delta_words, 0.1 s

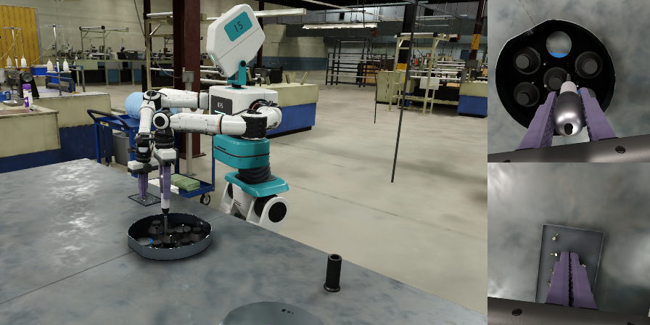R -441 633 1685, -6 100 6, 70 0 71, 2. L -261 479 1298, -1 100 -1, -42 0 91, 36. Base. Camera 1409, 1 27 96, 100 -3 0

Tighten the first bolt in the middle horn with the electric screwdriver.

R down 2 tipaway 0 open 3 L left 2 down 3 near 1 tipaway 0 close 35 B500500500
